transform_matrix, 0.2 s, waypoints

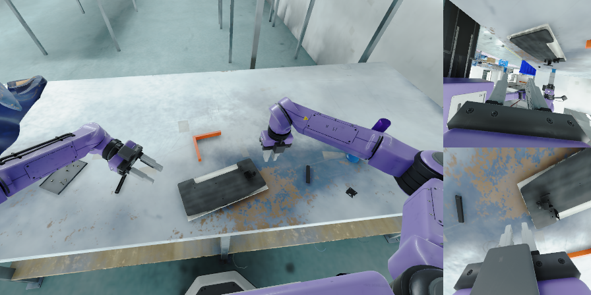R 518 -244 90, 0 0 -100, -1 100 0, 21. L 462 155 149, -46 -79 -41, 87 -50 0, 39. Base. Camera 125 -10 677, 61 -8 -78, -14 -99 0
right matrix: -1.000 -0.011 0.000 0.518 -0.011 1.000 0.004 -0.244 0.000 0.004 -1.000 0.090; gripper: 0.021
left matrix: 0.202 0.867 -0.455 0.462 0.359 -0.498 -0.789 0.155 -0.911 -0.004 -0.412 0.149; gripper: 0.039
base: 0.000 0.000 0.000

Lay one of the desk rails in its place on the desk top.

right matrix: -0.989 0.145 -0.001 0.514 0.145 0.989 -0.005 -0.310 0.001 -0.005 -1.000 0.082
left matrix: 0.202 0.867 -0.456 0.462 0.358 -0.499 -0.789 0.155 -0.911 -0.004 -0.411 0.149
